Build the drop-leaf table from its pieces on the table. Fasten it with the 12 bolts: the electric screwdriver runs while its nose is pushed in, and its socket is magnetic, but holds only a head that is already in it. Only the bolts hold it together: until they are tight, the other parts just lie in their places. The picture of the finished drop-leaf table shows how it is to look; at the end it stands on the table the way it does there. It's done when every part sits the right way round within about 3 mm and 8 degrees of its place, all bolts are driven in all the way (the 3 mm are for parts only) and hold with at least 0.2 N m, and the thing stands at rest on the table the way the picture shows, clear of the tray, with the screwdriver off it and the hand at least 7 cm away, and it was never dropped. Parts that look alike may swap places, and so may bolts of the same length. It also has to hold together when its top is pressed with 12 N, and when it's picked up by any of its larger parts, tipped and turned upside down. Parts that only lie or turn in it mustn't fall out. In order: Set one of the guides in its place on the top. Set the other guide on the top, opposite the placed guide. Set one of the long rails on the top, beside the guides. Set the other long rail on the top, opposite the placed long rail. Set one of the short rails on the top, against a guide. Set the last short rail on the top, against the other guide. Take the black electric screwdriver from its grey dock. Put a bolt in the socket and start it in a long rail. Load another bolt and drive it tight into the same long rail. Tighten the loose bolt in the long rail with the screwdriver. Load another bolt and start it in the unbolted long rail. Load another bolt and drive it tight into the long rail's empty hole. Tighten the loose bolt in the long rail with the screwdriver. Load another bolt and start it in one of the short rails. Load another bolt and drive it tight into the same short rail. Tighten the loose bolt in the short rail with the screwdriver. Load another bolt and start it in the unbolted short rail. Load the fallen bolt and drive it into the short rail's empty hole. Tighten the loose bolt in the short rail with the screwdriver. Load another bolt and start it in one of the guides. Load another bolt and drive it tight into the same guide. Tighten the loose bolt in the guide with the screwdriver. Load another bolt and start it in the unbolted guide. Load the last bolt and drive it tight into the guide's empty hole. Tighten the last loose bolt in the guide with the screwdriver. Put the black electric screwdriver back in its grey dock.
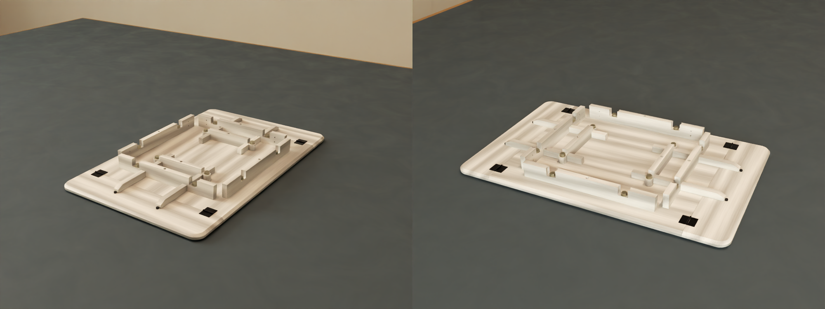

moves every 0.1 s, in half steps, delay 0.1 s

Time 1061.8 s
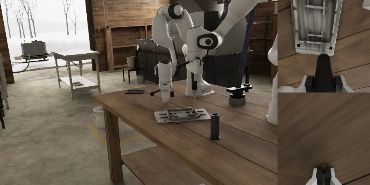C514 R541633679500600501513499599002e556483719 L578582628498600499489501599032e670469584

L499478502
L500488500
hold
hold
hold
hold
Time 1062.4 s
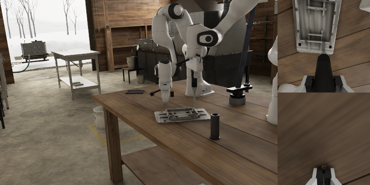C514 R541633679500600501513499599002e556483719 L578578629498600499489501599032e673469584

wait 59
R500496500
R500488500
R500478500
R500466500500502500500
R496458499500512500500
R490454498501524498500
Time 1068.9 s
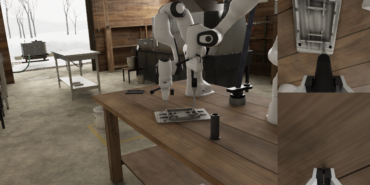C514 R541628679500600501513499599002e561479722 L578578629498600499489501599032e673469584

R485458499501542496500
R482462498501558496500
R482468498499570497500
R482472498495576496500
R485478499489578494500
